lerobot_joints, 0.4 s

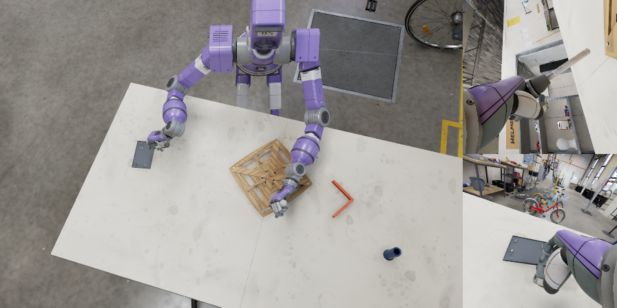R joints 37 47 5 107 6 -113 110, 428 -522 52, 25 -11 -96, -37 -93 1, 0, tips 18 36 106, 19 58 108, 7 44 75, -10 40 66. L joints 81 15 -44 61 -18 -6 -8, 802 76 154, 95 20 -23, -27 90 -33, 0, tips 35 -64 102, 20 -38 67, 5 -37 67, -10 -35 60. Torso joints 356. Base. Camera 1170 -88 1689, -40 -4 -92, -1 100 -3
{"right_j1.pos": 37.0, "right_j2.pos": 46.8, "right_j3.pos": 5.1, "right_j4.pos": 107.0, "right_j5.pos": 6.4, "right_j6.pos": -112.9, "right_j7.pos": 110.0, "right_grip.pos": 0, "right_thumb_x.pos": 17.7, "right_thumb_y.pos": 36.2, "right_thumb_z.pos": 106.5, "right_index_x.pos": 18.7, "right_index_y.pos": 58.0, "right_index_z.pos": 107.7, "right_middle_x.pos": 6.7, "right_middle_y.pos": 43.9, "right_middle_z.pos": 74.5, "right_ring_x.pos": -9.9, "right_ring_y.pos": 40.0, "right_ring_z.pos": 66.2, "left_j1.pos": 81.3, "left_j2.pos": 15.4, "left_j3.pos": -44.4, "left_j4.pos": 61.5, "left_j5.pos": -17.7, "left_j6.pos": -6.1, "left_j7.pos": -7.6, "left_grip.pos": 0, "left_thumb_x.pos": 35.0, "left_thumb_y.pos": -64.0, "left_thumb_z.pos": 102.3, "left_index_x.pos": 19.6, "left_index_y.pos": -37.8, "left_index_z.pos": 66.8, "left_middle_x.pos": 5.4, "left_middle_y.pos": -36.9, "left_middle_z.pos": 66.6, "left_ring_x.pos": -9.6, "left_ring_y.pos": -34.7, "left_ring_z.pos": 60.4, "t1.pos": 356.3, "forward.pos": 0.0, "left.pos": 0.0, "turn_left.pos": 0.0}

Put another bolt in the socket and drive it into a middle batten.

{"right_j1.pos": 36.8, "right_j2.pos": 51.3, "right_j3.pos": 8.9, "right_j4.pos": 94.7, "right_j5.pos": 11.3, "right_j6.pos": -114.9, "right_j7.pos": 116.7, "right_grip.pos": 1, "right_thumb_x.pos": 17.8, "right_thumb_y.pos": 36.2, "right_thumb_z.pos": 106.5, "right_index_x.pos": 18.7, "right_index_y.pos": 58.0, "right_index_z.pos": 107.6, "right_middle_x.pos": 6.7, "right_middle_y.pos": 44.1, "right_middle_z.pos": 74.1, "right_ring_x.pos": -9.9, "right_ring_y.pos": 39.8, "right_ring_z.pos": 65.8, "left_j1.pos": 81.4, "left_j2.pos": 15.5, "left_j3.pos": -44.7, "left_j4.pos": 61.5, "left_j5.pos": -17.3, "left_j6.pos": -6.4, "left_j7.pos": -7.4, "left_grip.pos": 0, "left_thumb_x.pos": 34.0, "left_thumb_y.pos": -64.3, "left_thumb_z.pos": 102.3, "left_index_x.pos": 20.3, "left_index_y.pos": -46.6, "left_index_z.pos": 57.6, "left_middle_x.pos": 5.3, "left_middle_y.pos": -45.5, "left_middle_z.pos": 62.2, "left_ring_x.pos": -10.3, "left_ring_y.pos": -42.3, "left_ring_z.pos": 54.8, "t1.pos": 357.0, "forward.pos": 0.1, "left.pos": 0.1, "turn_left.pos": 0.0}
